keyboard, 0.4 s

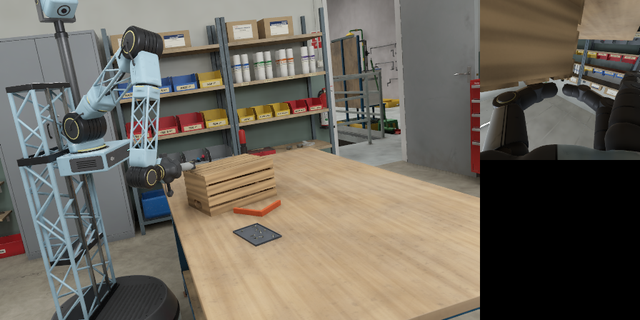R -272 312 1547, 39 11 91, -92 5 39, 7, tips 0 -16 158, 30 119 162, 0 14 160, -30 125 157. Base. Camera 1250, -3 20 98, 99 13 0

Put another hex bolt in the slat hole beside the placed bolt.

> d32 r16 s61 x4 thumb 0 1 0 index 0 -4 5 middle 0 -3 -1 ring 0 -6 5
